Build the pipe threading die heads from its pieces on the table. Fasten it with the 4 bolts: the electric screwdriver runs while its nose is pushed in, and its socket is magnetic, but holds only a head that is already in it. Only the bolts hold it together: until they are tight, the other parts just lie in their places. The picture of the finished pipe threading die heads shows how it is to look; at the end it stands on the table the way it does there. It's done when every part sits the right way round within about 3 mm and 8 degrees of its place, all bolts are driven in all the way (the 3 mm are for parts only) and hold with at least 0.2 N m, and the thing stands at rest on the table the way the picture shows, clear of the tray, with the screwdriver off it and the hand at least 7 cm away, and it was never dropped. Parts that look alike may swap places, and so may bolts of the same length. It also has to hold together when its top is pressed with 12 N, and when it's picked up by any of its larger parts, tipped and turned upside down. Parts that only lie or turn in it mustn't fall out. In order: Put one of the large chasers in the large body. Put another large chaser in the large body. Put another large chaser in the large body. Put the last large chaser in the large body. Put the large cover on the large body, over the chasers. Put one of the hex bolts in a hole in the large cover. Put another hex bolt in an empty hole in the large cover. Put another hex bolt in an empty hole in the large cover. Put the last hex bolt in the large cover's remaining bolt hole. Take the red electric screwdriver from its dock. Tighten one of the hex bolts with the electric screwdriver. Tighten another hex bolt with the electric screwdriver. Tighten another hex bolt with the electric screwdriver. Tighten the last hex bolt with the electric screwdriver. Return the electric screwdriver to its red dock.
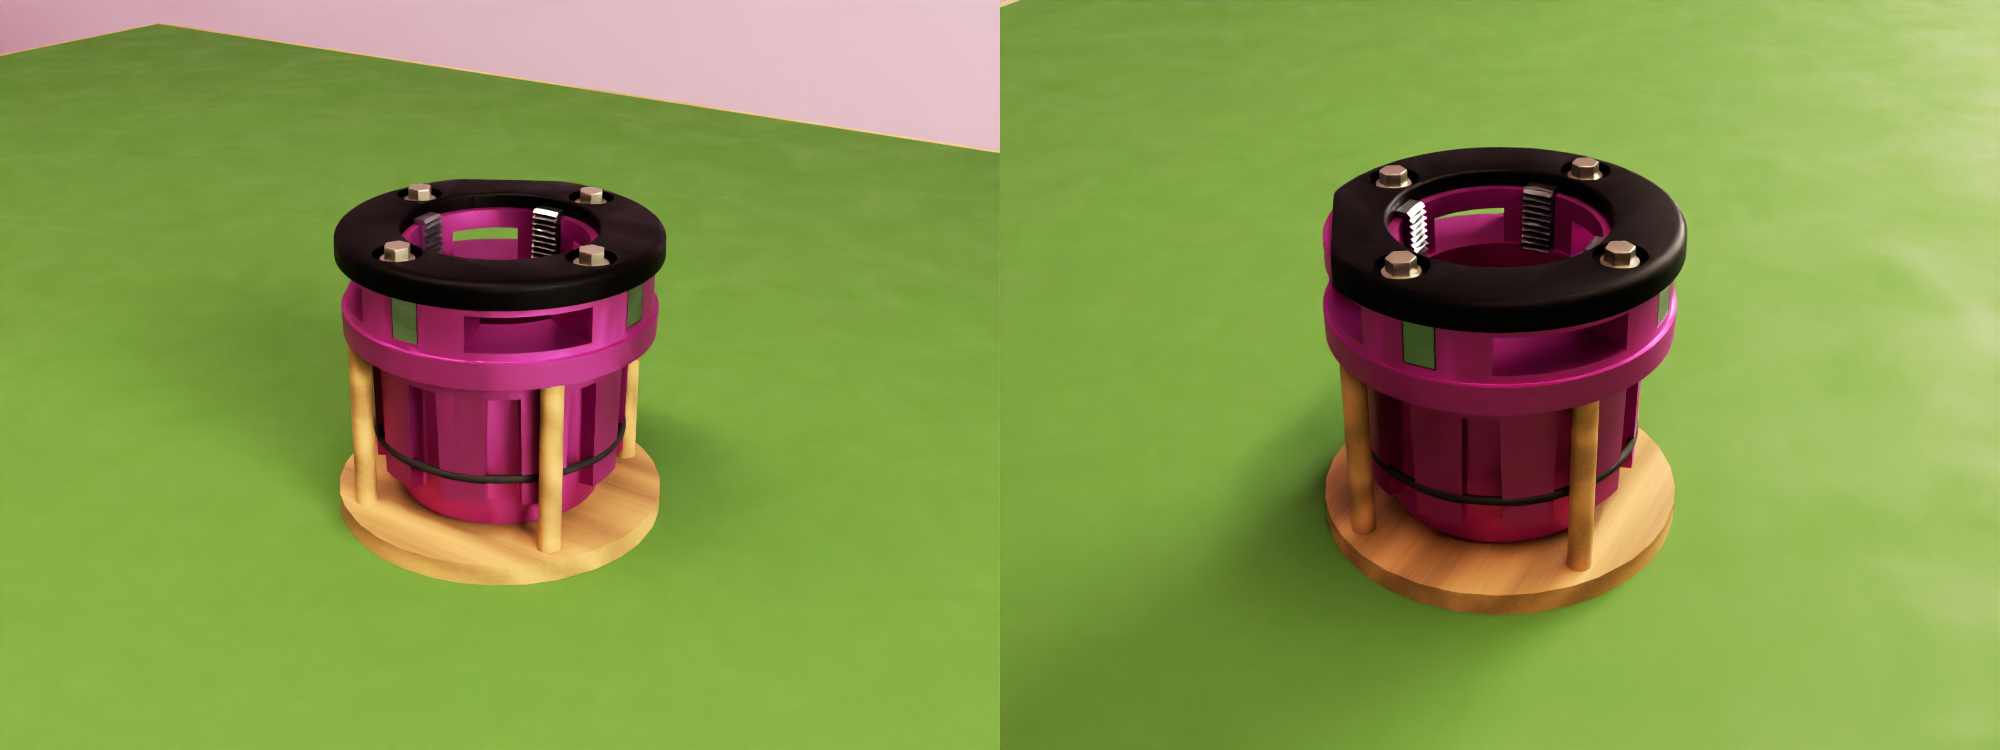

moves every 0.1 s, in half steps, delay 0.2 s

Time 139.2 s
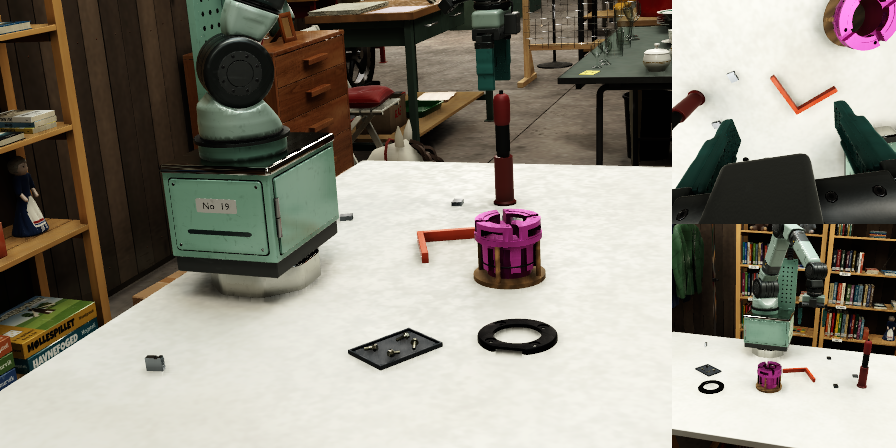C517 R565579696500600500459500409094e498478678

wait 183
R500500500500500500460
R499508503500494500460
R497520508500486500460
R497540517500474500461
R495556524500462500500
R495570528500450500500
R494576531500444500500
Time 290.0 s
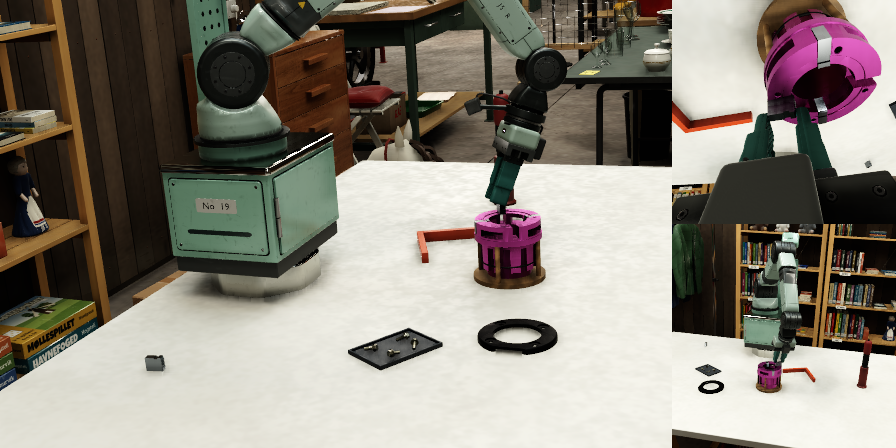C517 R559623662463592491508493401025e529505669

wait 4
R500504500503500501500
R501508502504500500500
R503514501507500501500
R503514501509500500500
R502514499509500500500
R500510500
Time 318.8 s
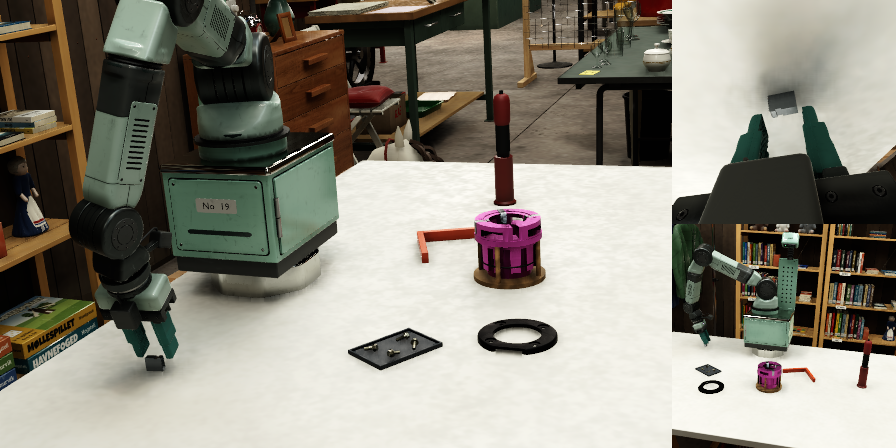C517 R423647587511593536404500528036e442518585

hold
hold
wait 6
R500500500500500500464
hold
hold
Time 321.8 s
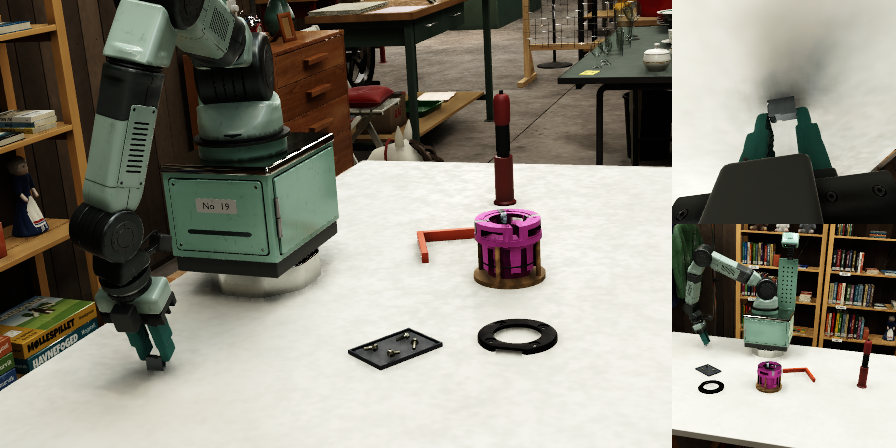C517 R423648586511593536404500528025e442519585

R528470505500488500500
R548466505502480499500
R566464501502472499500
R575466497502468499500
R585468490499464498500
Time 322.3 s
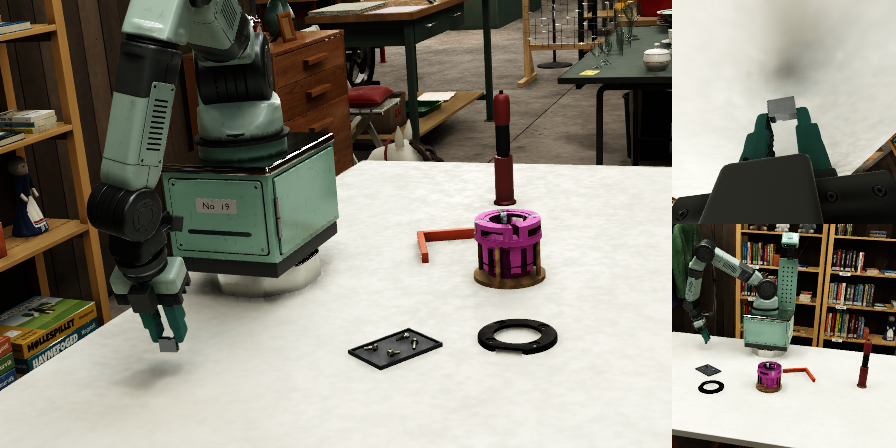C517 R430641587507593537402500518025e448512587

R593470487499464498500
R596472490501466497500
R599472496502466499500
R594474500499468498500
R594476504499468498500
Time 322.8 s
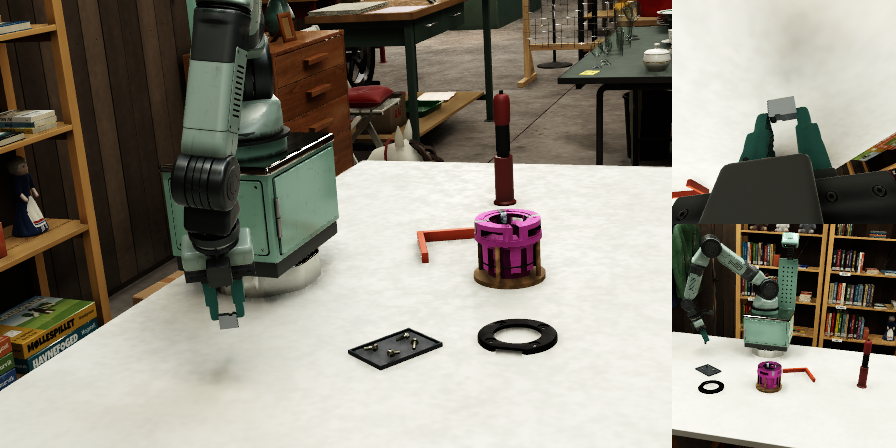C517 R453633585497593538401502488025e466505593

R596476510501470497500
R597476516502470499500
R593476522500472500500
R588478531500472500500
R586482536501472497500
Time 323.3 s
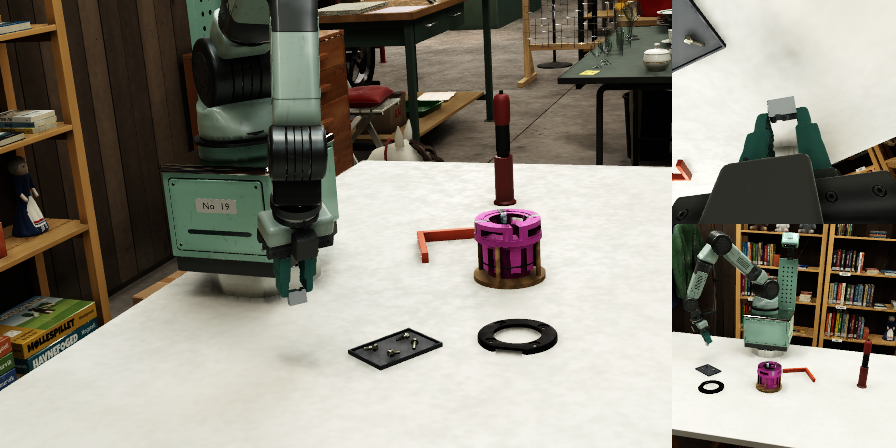C517 R477627588487593536408502461025e483500602

R585486539501472497500
R582486542502472499500
R581486549502470499500
R580486556501470497500
R579486564501468497500
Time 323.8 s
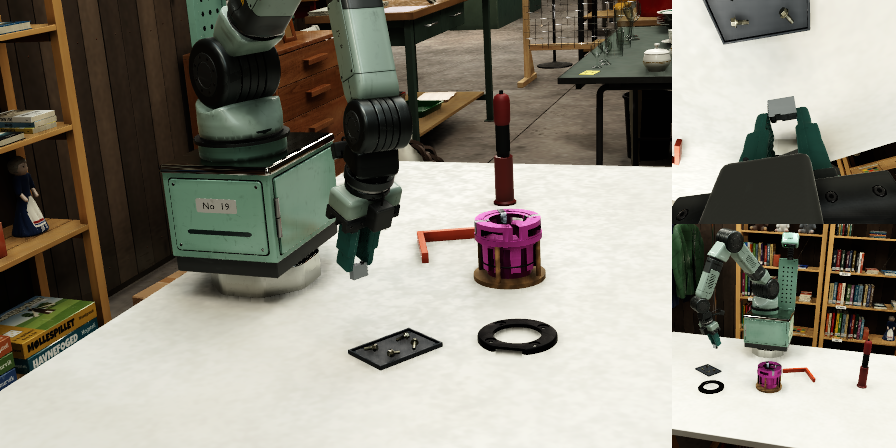C517 R499622598479592532421503439025e495496613

R572486569500466500500
R567488571500466500500
R567490573502464499500
R568492570502462499500
R570492569502458499500
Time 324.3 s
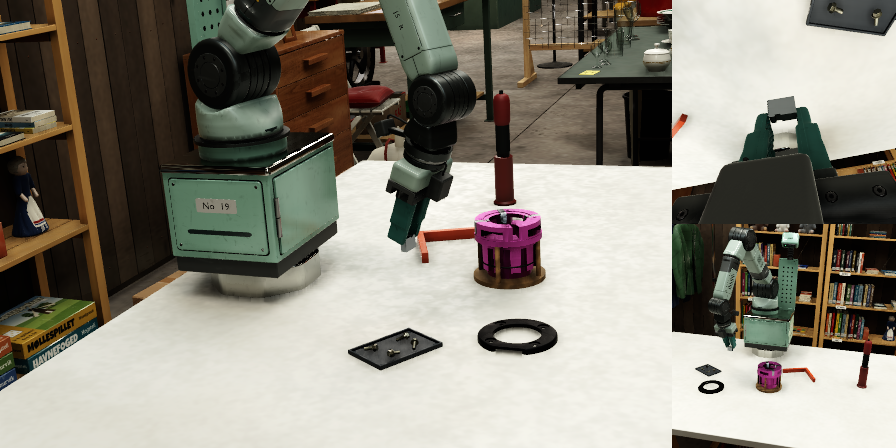C517 R516619613472593525440504420025e505493626

R571492562502458499500
R582492556502458499500
R589494543502460499500
R591496536502462499500
R587498529502466499500
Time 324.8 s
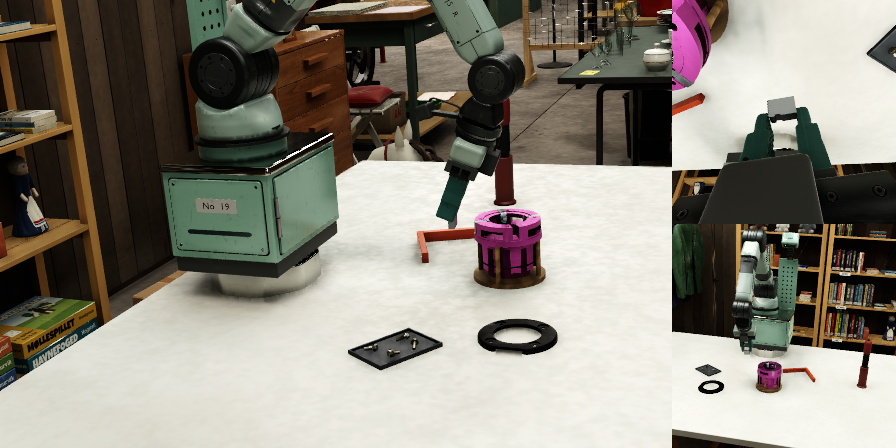C517 R537617631465592514475506403025e514495639

R582500527502468499500
R572504525502472499500
R553512520500478500500
R531516515499488498500
R513516510499494498500
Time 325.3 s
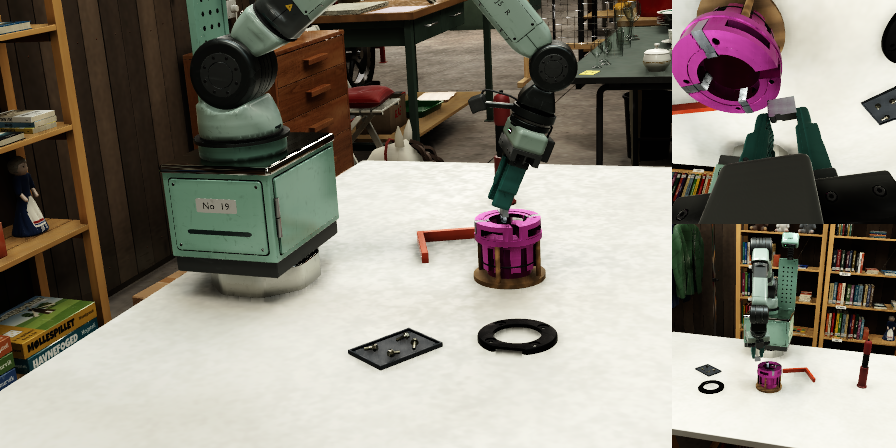C517 R558617638462592505504507400025e524503645

R503512503
hold
hold
hold
hold
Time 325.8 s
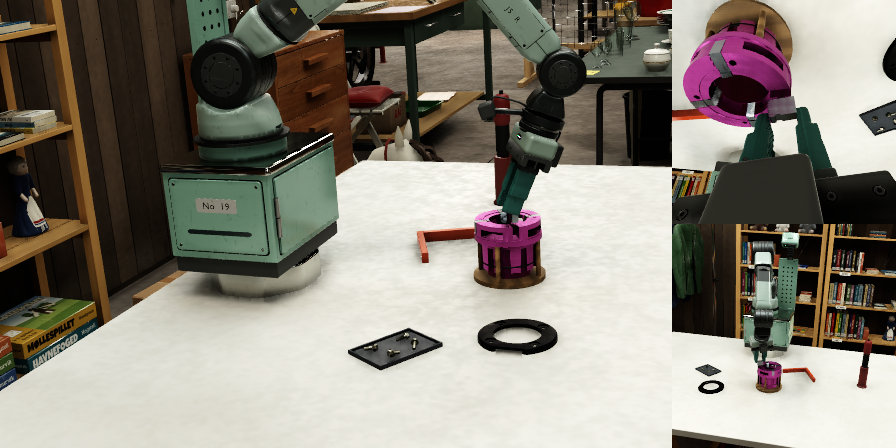C517 R560620640462593503508507401025e527506647

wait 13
R499502503
R500504504501500502500
R502506504
R503506501
R503508501498500501500
R503508501
R502508499
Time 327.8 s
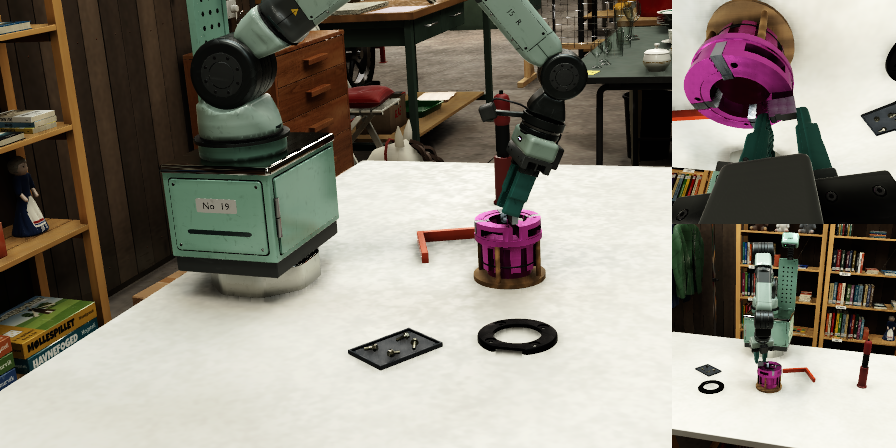C517 R560621640461592504508507401025e528507647

R500506500
R498506501
hold
R499500498
hold
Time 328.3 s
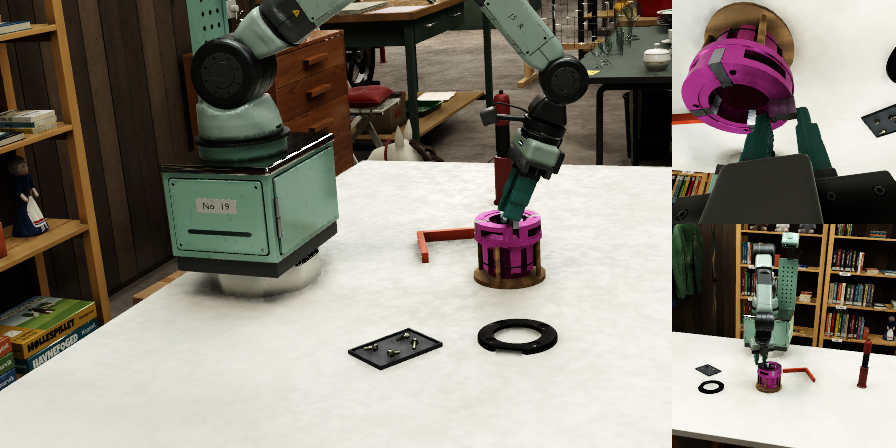C517 R561623640461592503508506400025e529509647

hold
hold
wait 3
R502504499498500501500
R502510499496500500500
R500516500491500500500
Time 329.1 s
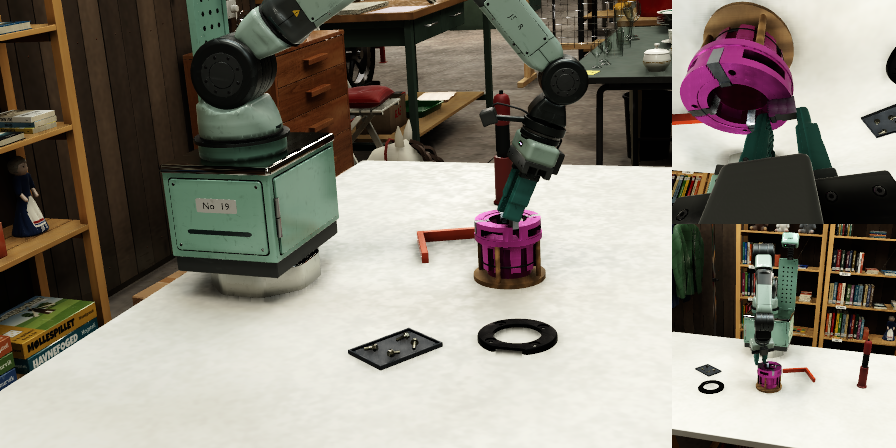C517 R561623640461592503508506400025e529509647

R500516500490500498500
R500514500493498499500
R501508502496500500500
R501504502498500501500
R500502500
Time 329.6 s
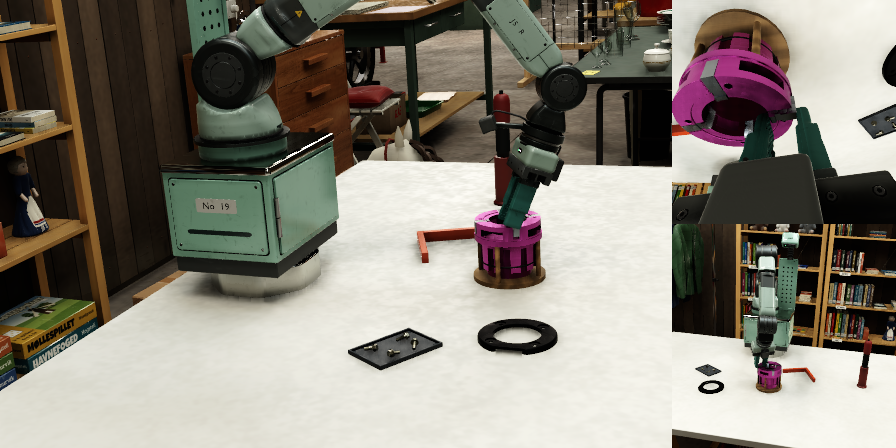C517 R561627640462592497508500400025e530510650

R499502503
R499504503
R500504504
R500504504
R500502504
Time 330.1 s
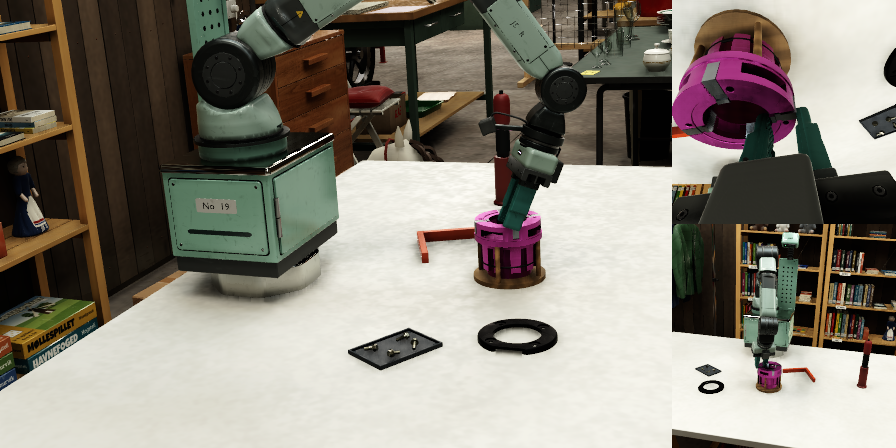C517 R560627641461592497508500400025e531511650

R500502504
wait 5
R502504504500500500515
R502504504500500500509
hold
R500498500
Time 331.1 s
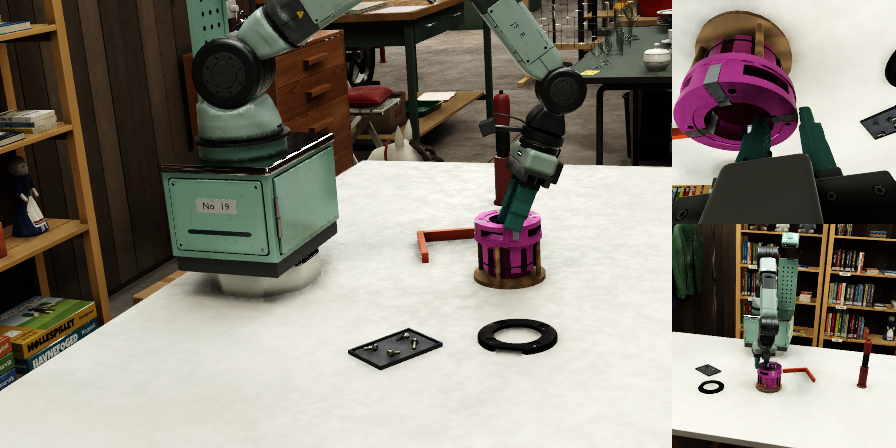C517 R561628641461592496508499400037e531511651

hold
hold
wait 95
R498498501
R498494501
R498486501500502500500
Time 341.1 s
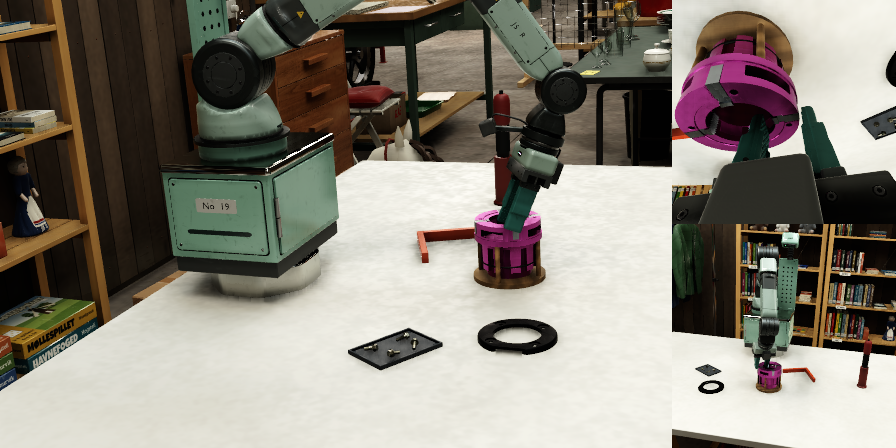C517 R561628641461592496508499400034e531511651

R496482502500504500505
R495478504500516500500
R492480508500530500500
R490484511500544500500
R487488515502556499500
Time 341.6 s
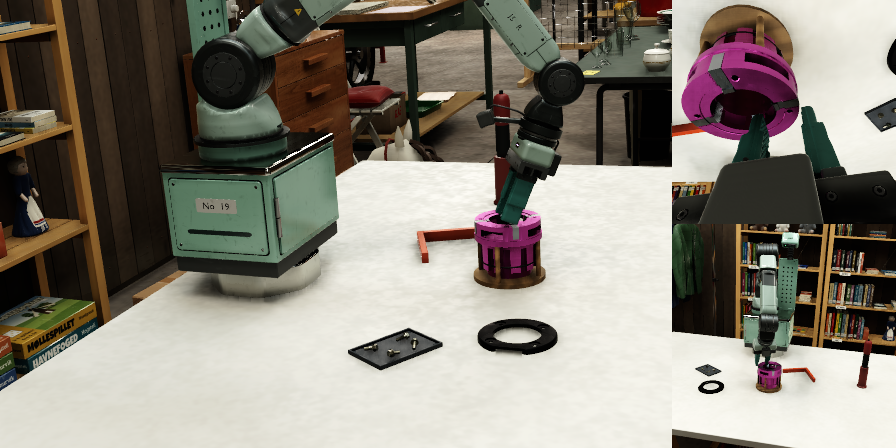C517 R560624642462592499500499400039e530509651

R489490516502564499500
R488494516500568500500
R488494516500570500500
R486494517500568500500
R486494517500570500500e479474496
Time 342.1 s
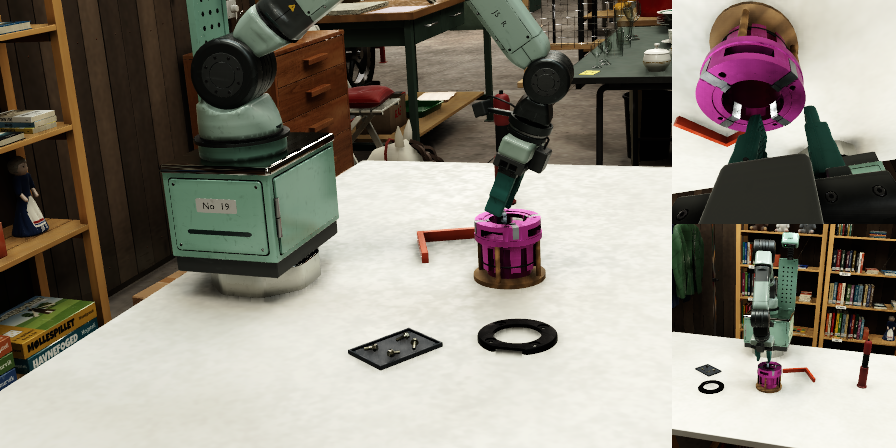C517 R557621646467592519450499414039e526505648

R484492518500570500500
R486492517500572500500
R489494516499566498500
R491498515499558498500
R493502514500548500500
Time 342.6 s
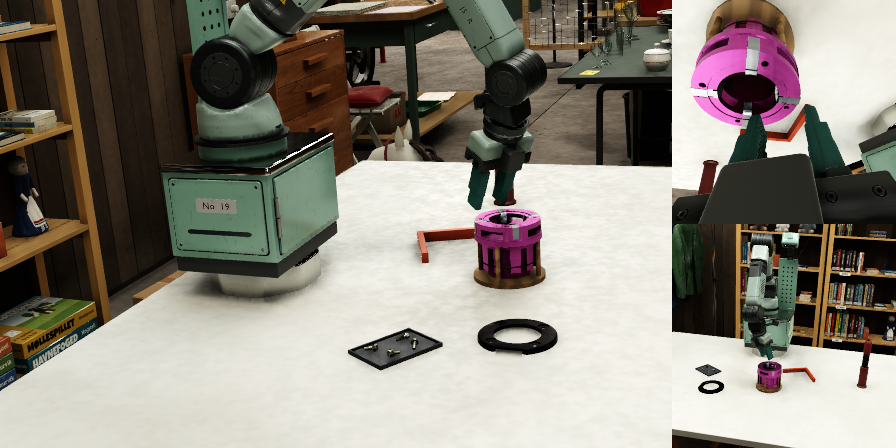C517 R553620651484593534408499460039e520498646

R496510511502536499500
R498514505500522500500
R498514501500508500500
R498510501
hold
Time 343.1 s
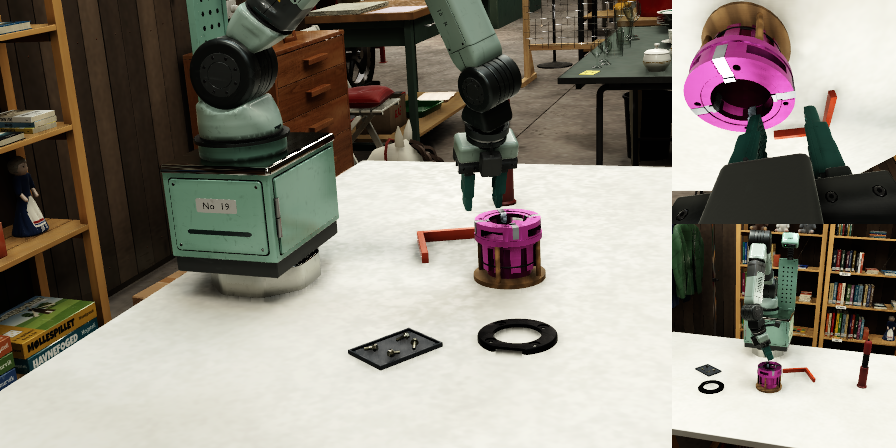C517 R552621653497593537400500492039e517495645

R500502500
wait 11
R500502500
R500504500
R500508500
R500512500
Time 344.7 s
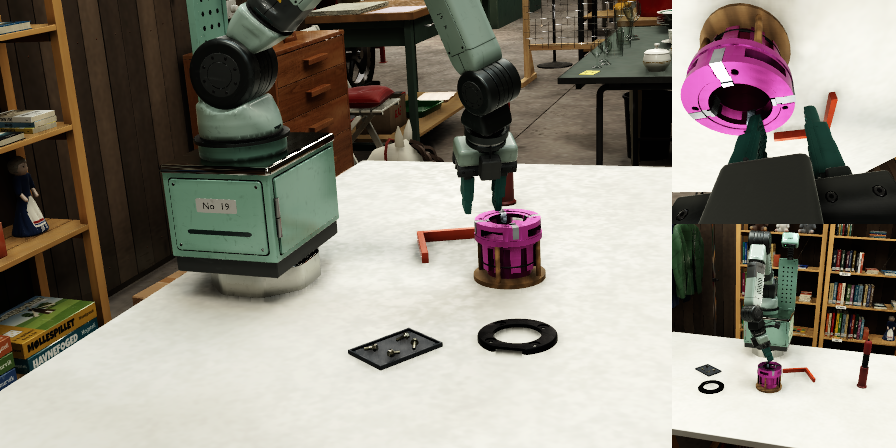C517 R552623653497593537400500492039e518496644

R500516500
R500516500
R500514500
R500510500
hold
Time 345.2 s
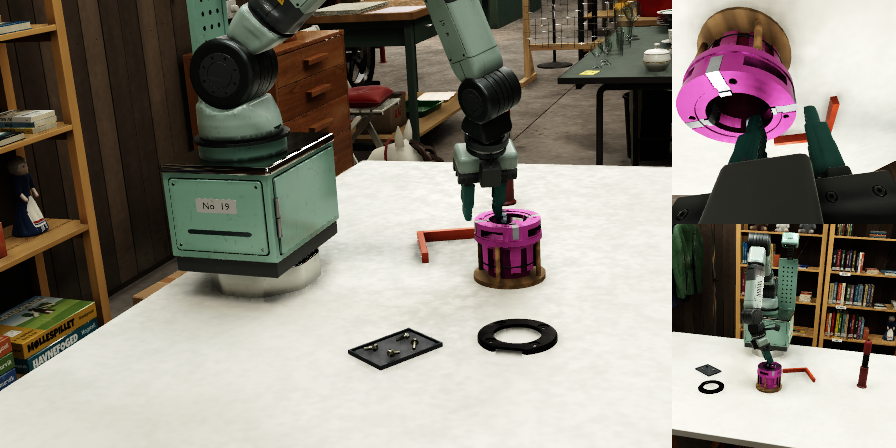C517 R552626653497593538400500492039e519498643

R502502499
R504498500
R507498501
R509500500
R507502501
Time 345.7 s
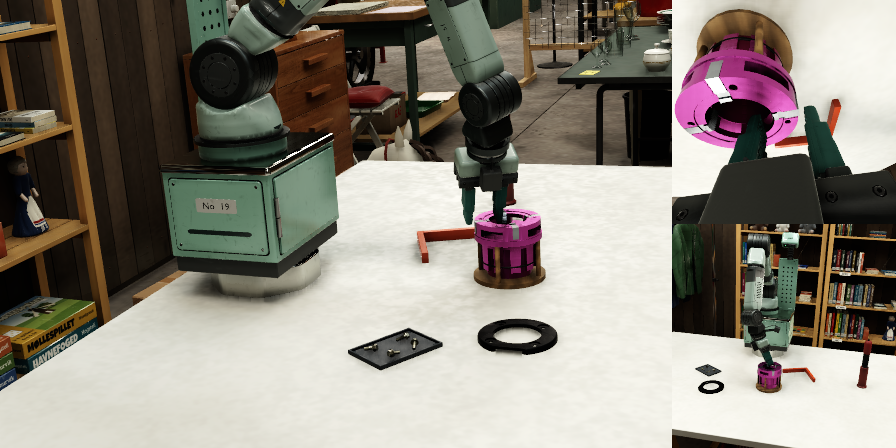C517 R552627653497593538400500492039e520499643

R505502502
hold
hold
hold
hold
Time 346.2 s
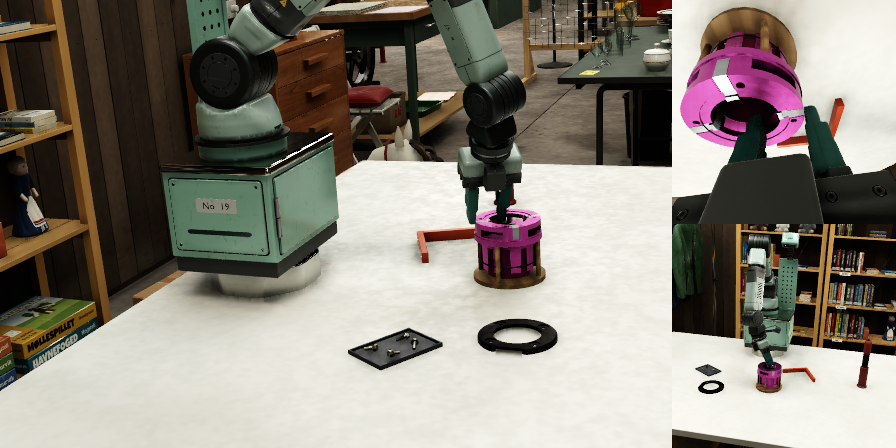C517 R553627653496593537400499492040e521500643

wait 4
R502500499
R499500498
R497496499
R496488500
R496482500
R497480499
R500482500
R502488499
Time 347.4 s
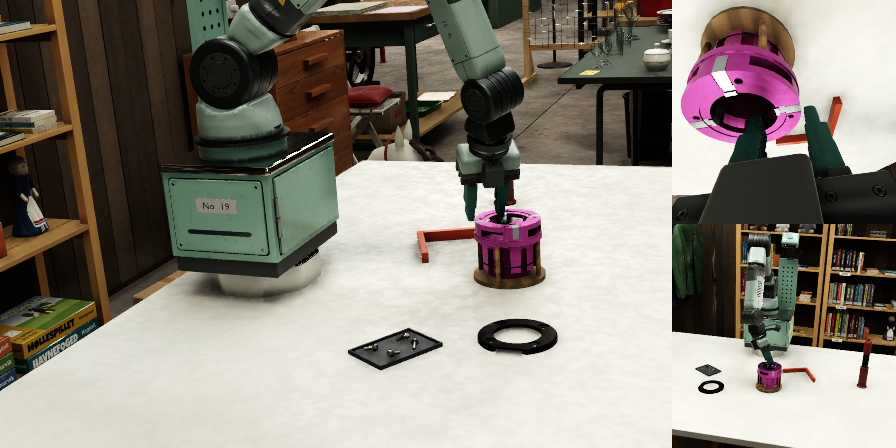C517 R553625653497593537400500492039e519498644

R502494499
hold
hold
hold
hold
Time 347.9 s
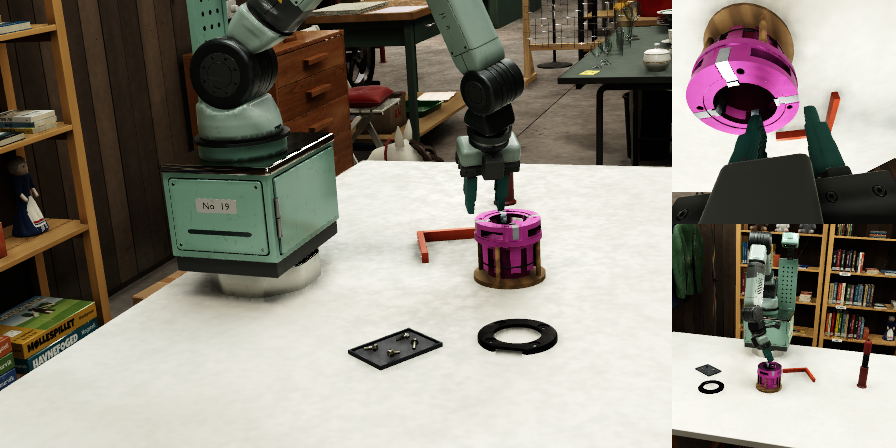C517 R553622653497593537400500492039e518496645

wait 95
R499498498
R499498494500496500503
R498496481496486500500
R498498466493476499500
R495500445489460496500
R494504422484444494500
R494510413482436493500
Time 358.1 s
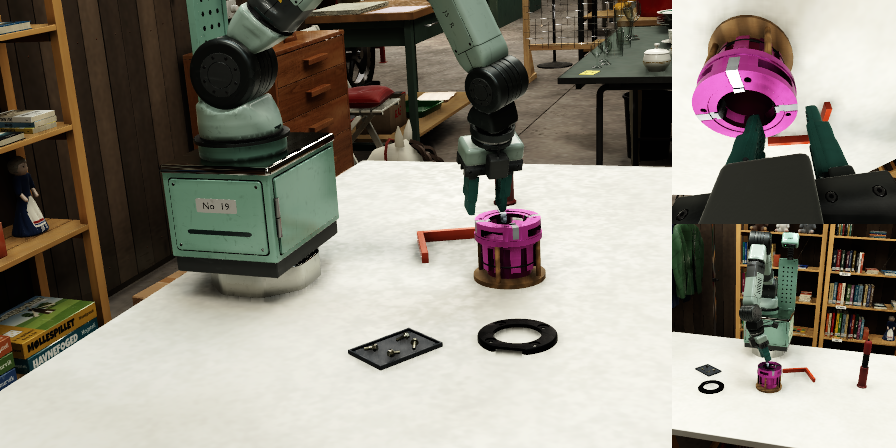C517 R552622648493594534402500479042e518496645

R497518409483436492500
R497526414485438491500
R496534421486442489500
R497542425488444488500
R500548426490444487500
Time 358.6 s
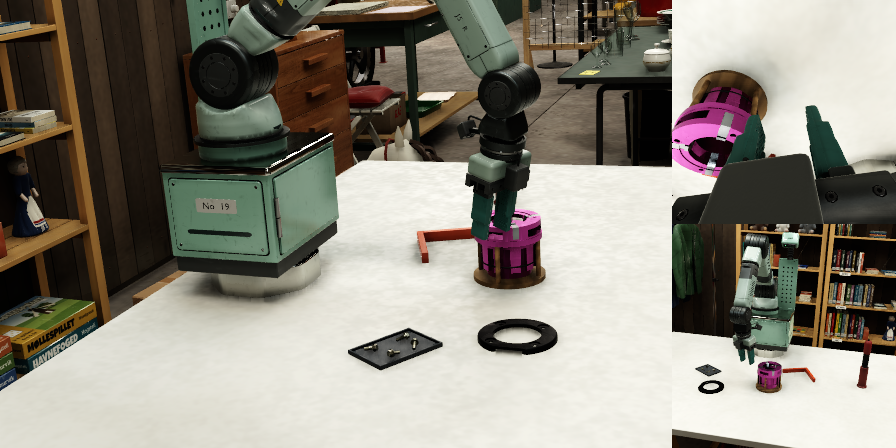C517 R551626626487598514428500431042e520500640

R500550426492446486500
R497550429492448486500
R498550435494454487500
R500548445495460489500
R504538459497474493500
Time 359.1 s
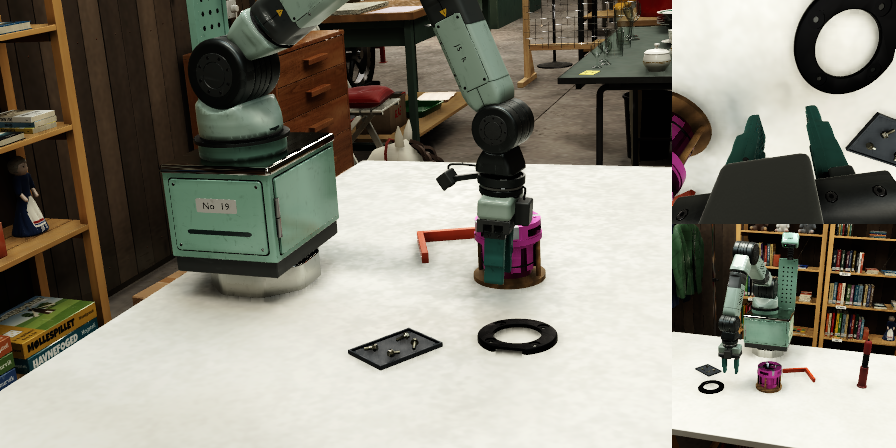C517 R551639607495600502468500405042e520508629

R506528473498484495500
R507516486
R505508496
hold
R500502500
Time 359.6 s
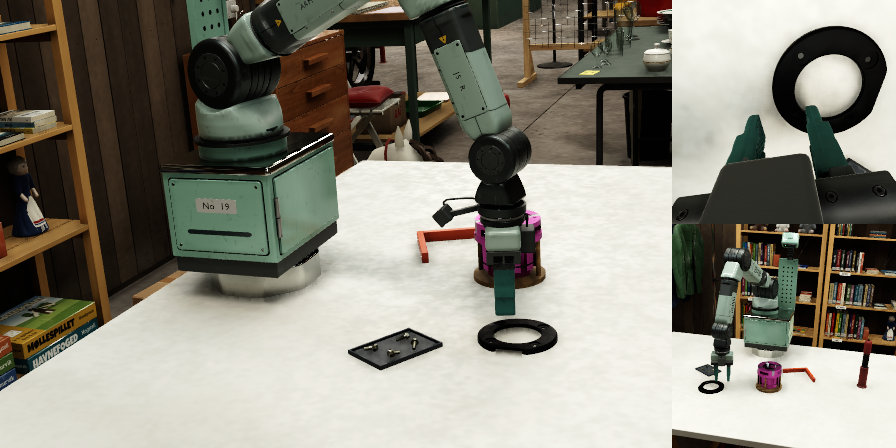C517 R552646599500600500485500401042e520515620

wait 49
R499500498
R499502498
R501504497
R505508498500498500500
R509510496
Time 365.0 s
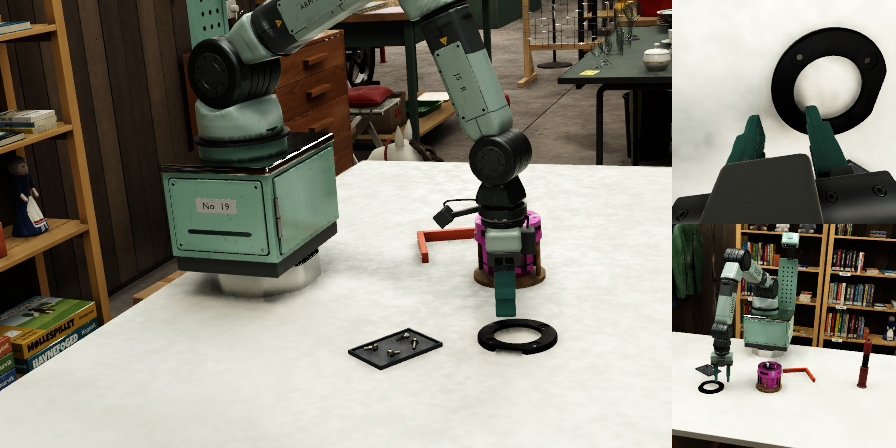C517 R552647599500600500485500401042e520516619

R513514494500498500500
R513516494
R509516496502498499500
R505514498
R504512498
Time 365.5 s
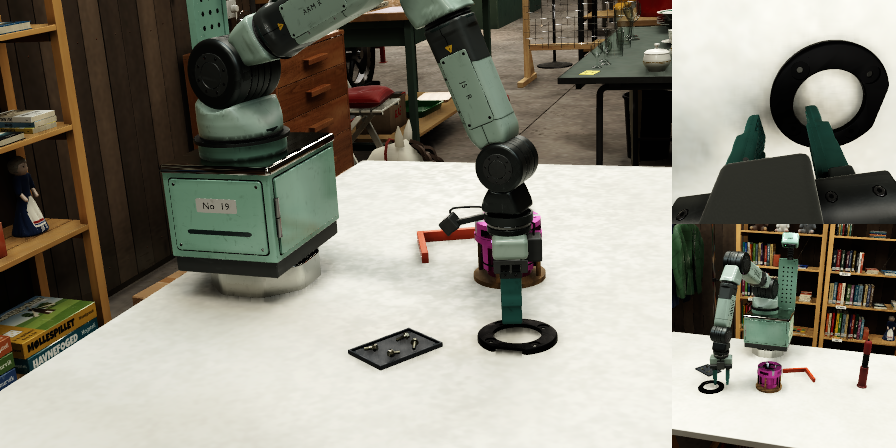C517 R554650598500600500486500401042e522519619

R503510501
R502506499
hold
R500502500
hold
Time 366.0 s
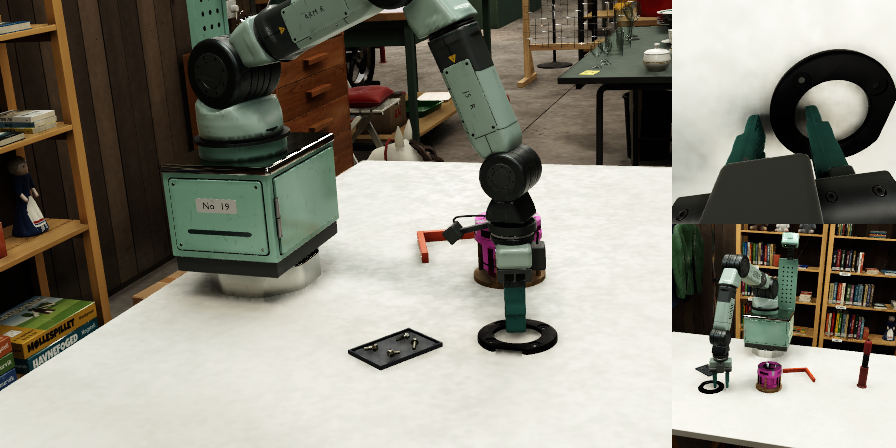C517 R555652598500600501487501401042e522522617

hold
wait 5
R500500500500500500460
R500500500500500500460
R500500500500500500460
R500500500500500500461
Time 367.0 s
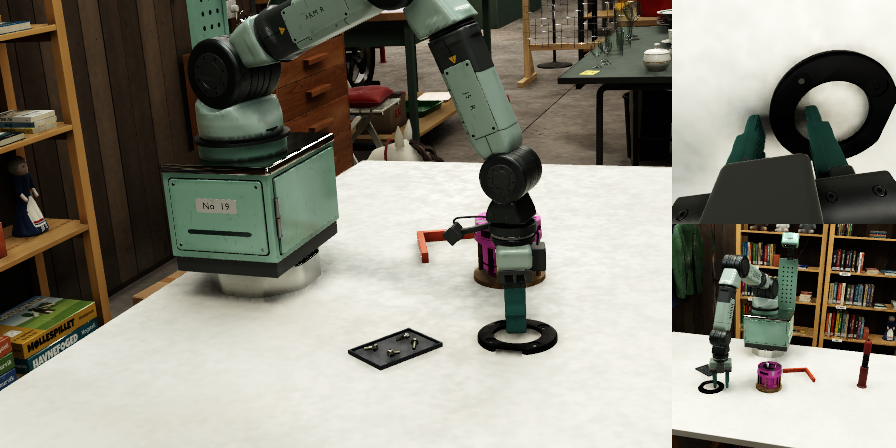C517 R555653598500600501487501401042e522522617

hold
hold
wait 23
R499496498
R499492498
R500484500
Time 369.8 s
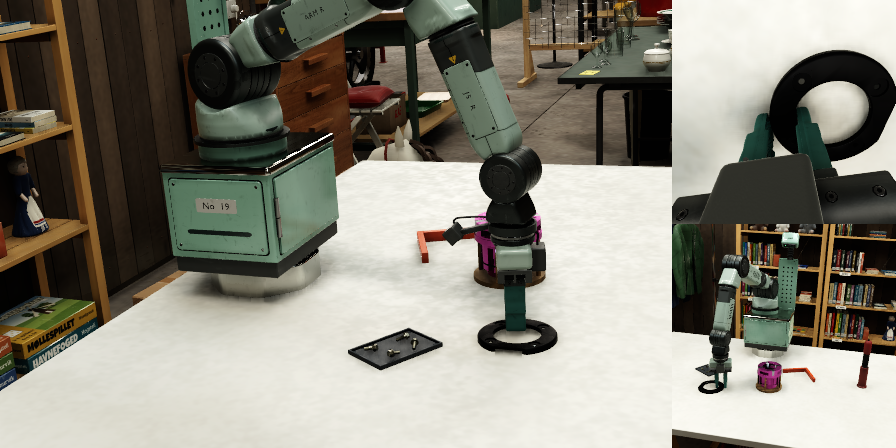C517 R555653598500600501487501401026e522522617

R502476505498502501500
R505462515498504501500
R508452527500508500500
R511444543500514500500
R512442556500518500500
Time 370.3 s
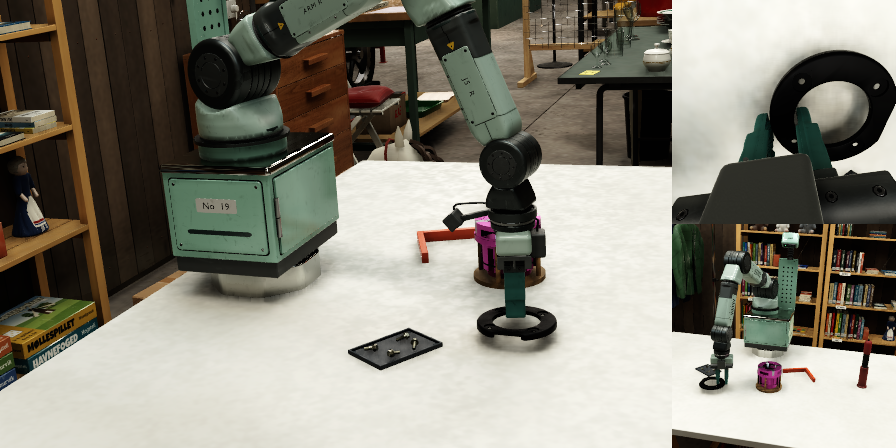C517 R556647600500600500485500401026e522518619

R512442562500518500500
R511444565500520500500
R513448569500520500500
R514452570500522500500
R514456570500522500500
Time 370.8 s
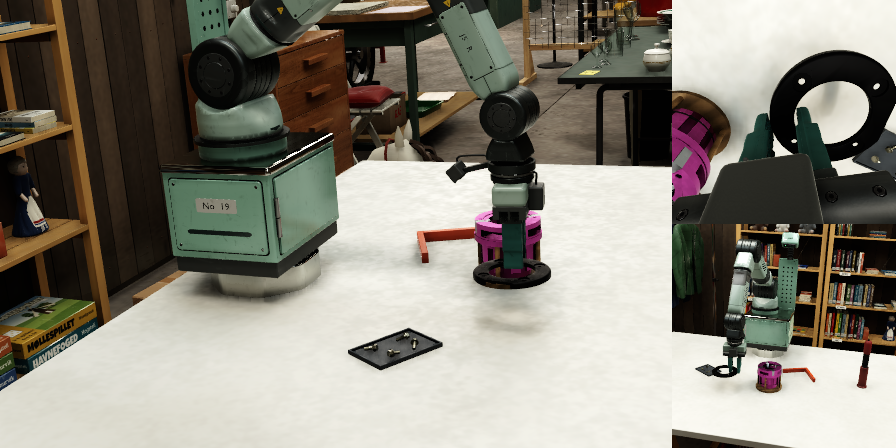C517 R559632615500600500469501405026e520505632

R515460574500522500500
R514466575500524500500
R513472578500526500500
R514482581500526500500
R516490580500524500500
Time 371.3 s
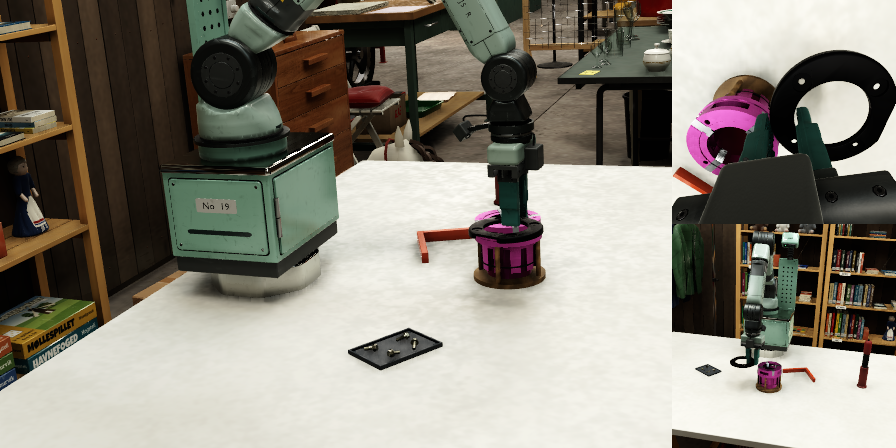C517 R562622634501600501450501413026e519496648

R511498565498518501500
R507502541497512499500
R503506523500508500500
R503506507
hold
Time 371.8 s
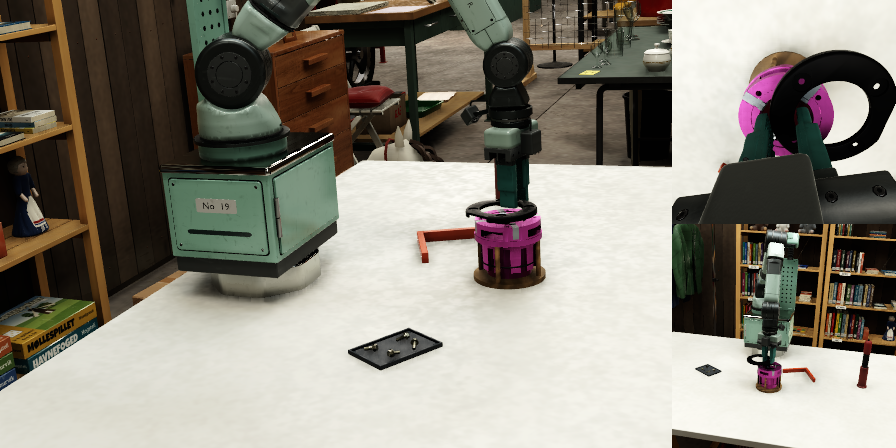C517 R565621649501600499436500423026e520495662

hold
R500498500
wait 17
R501500502
R501500508498500501500
R505502515
R507506521496500502500
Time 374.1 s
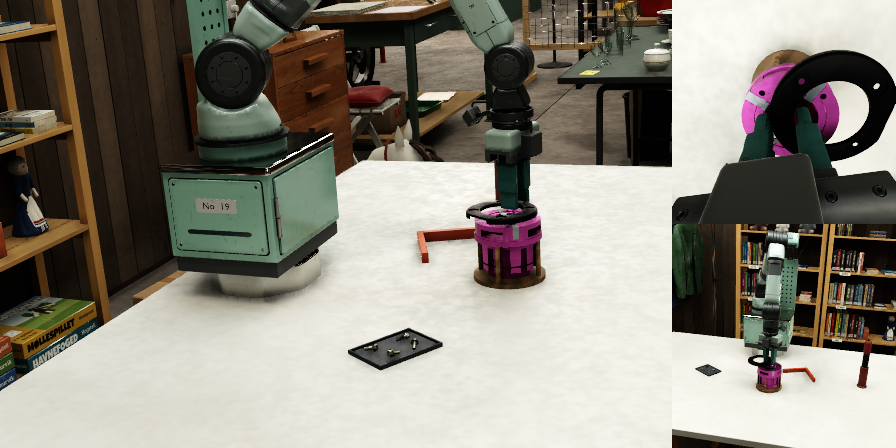C517 R565622650501600500435501424026e521495662

R510508526495500504500
R511508530495498504500
R513506529
R511506526496500502500
R509508520496500502500
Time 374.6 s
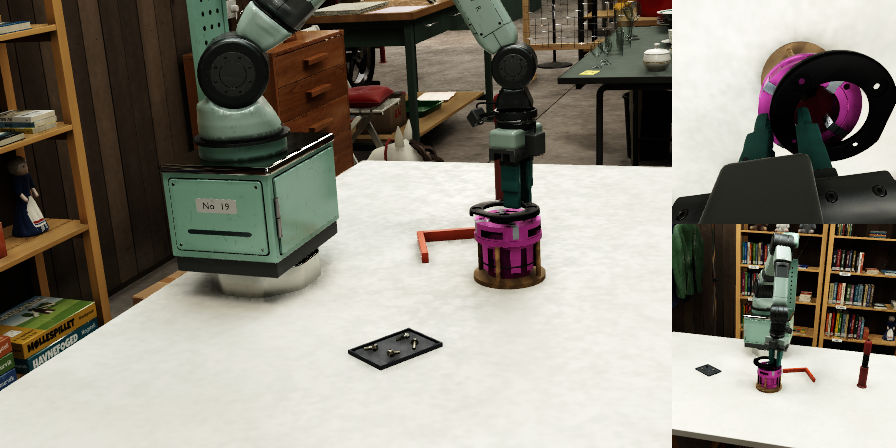C517 R567624657499600497436497423025e523498668

R506510513
R502510505
R502508504
R500506500
hold
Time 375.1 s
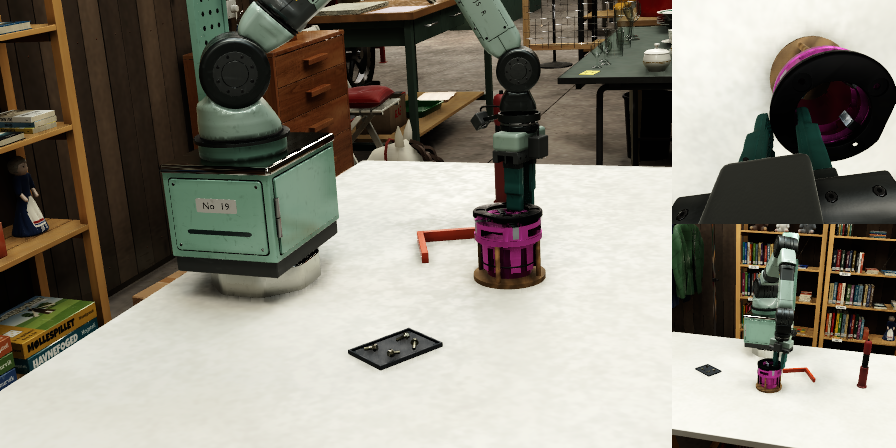C517 R569626660498600496436495423026e525500673

R498500496
R498500496
R498502496
R497502497502500499500
R497502497
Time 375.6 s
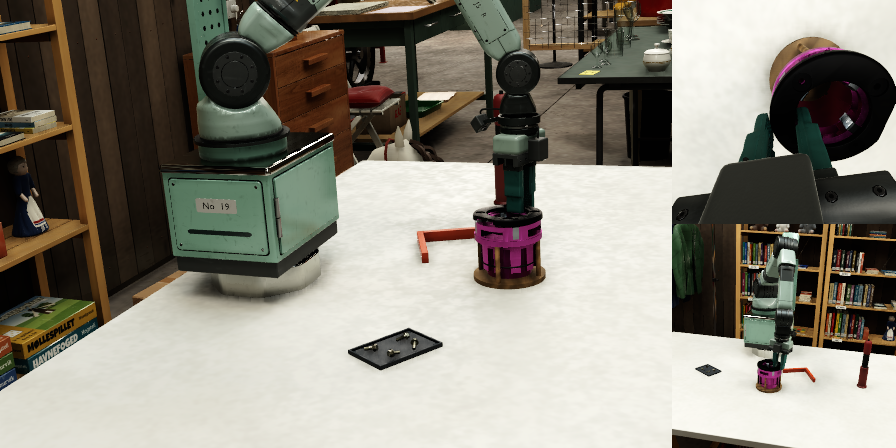C517 R569627660498600496436496423026e525501672

R498502496504500498500
R498502496504500498500
R498502496
R498502496501500497500
hold
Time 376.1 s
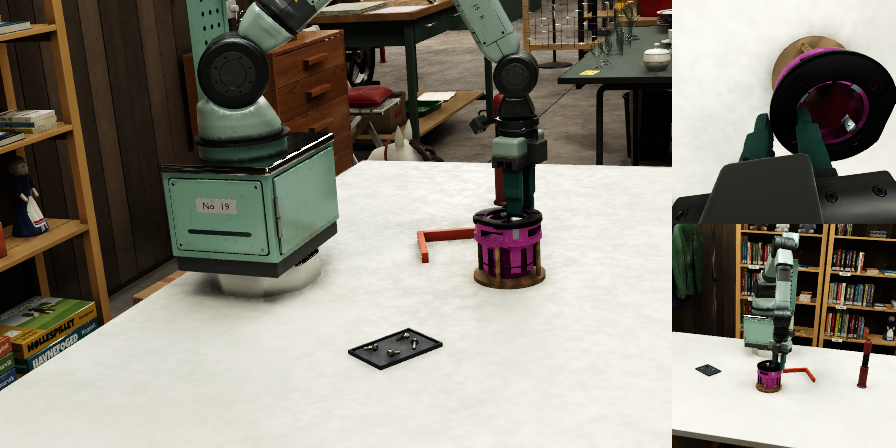C517 R569628660500600499436500423026e525501669

hold
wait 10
R498504496500500500514
hold
hold
hold
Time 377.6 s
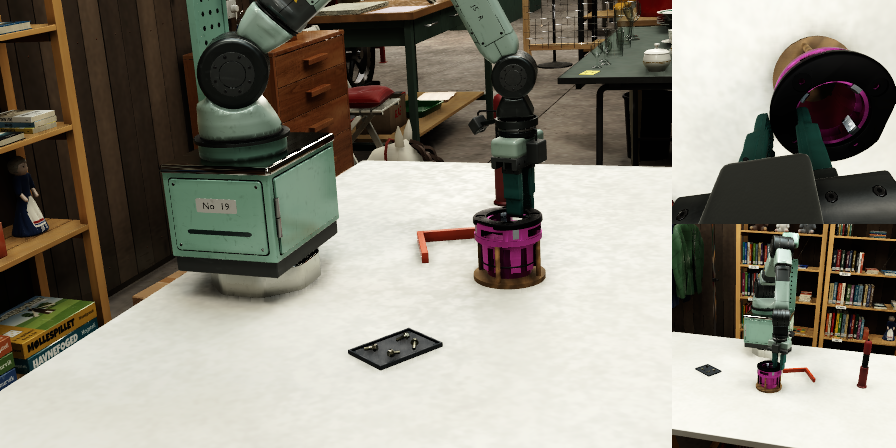C517 R569628660501600500436501423025e525500668

hold
hold
hold
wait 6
R500496500
R500494500
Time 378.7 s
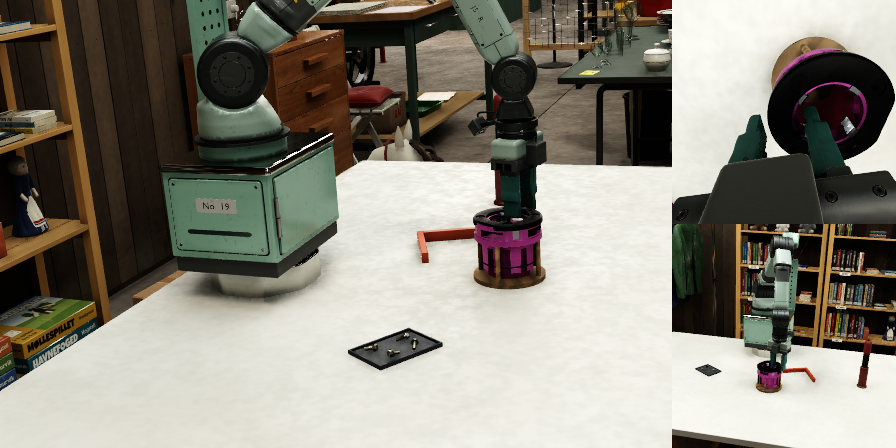C517 R569628659501600500436501423039e525500668

R497490497
R492486492500500500540
R486484482
R480488474
R476492471499500503500
